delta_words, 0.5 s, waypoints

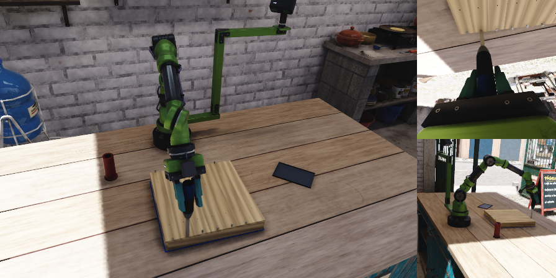R -20 563 556, 19 87 -46, 92 0 38, 36. Camera 751, 3 55 84, 100 -5 0

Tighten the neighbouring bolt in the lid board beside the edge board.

R down 6 tipaway 0 close 36
